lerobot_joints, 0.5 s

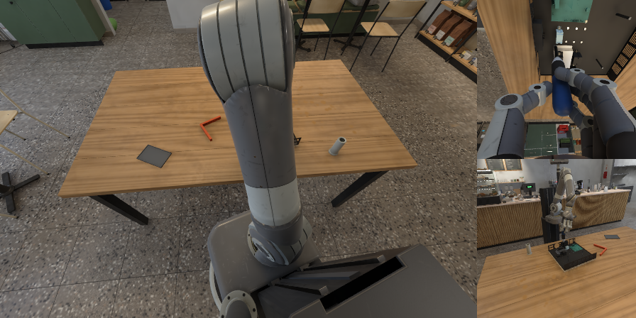R joints -23 20 -50 113 -19 52 -23, 508 -252 214, 2 -35 -94, 98 -17 9, 25, tips 0 -18 176, 30 5 173, 0 31 180, -30 6 174. Torso joints 684. Base. Head -22 57. Camera 5 131 780, 51 -20 -84, -37 -93 0
{"j1.pos": -23.4, "j2.pos": 19.6, "j3.pos": -49.6, "j4.pos": 113.2, "j5.pos": -18.7, "j6.pos": 51.8, "j7.pos": -23.0, "grip.pos": 17, "thumb_x.pos": 0.0, "thumb_y.pos": -17.6, "thumb_z.pos": 175.5, "index_x.pos": 30.3, "index_y.pos": 5.3, "index_z.pos": 172.9, "middle_x.pos": 0.0, "middle_y.pos": 31.0, "middle_z.pos": 179.7, "ring_x.pos": -30.3, "ring_y.pos": 5.6, "ring_z.pos": 173.8, "t1.pos": 684.4, "forward.pos": 0.0, "left.pos": 0.0, "turn_left.pos": 0.0, "pan.pos": -21.9, "tilt.pos": 56.9}

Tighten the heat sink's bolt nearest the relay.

{"j1.pos": -23.1, "j2.pos": 20.0, "j3.pos": -49.4, "j4.pos": 113.2, "j5.pos": -18.3, "j6.pos": 51.5, "j7.pos": -23.1, "grip.pos": 7, "thumb_x.pos": 0.0, "thumb_y.pos": 0.6, "thumb_z.pos": 167.6, "index_x.pos": 30.3, "index_y.pos": 5.2, "index_z.pos": 173.0, "middle_x.pos": 0.0, "middle_y.pos": -2.9, "middle_z.pos": 167.2, "ring_x.pos": -30.3, "ring_y.pos": 5.5, "ring_z.pos": 174.1, "t1.pos": 684.2, "forward.pos": 0.0, "left.pos": 0.0, "turn_left.pos": 0.0, "pan.pos": -21.9, "tilt.pos": 56.9}
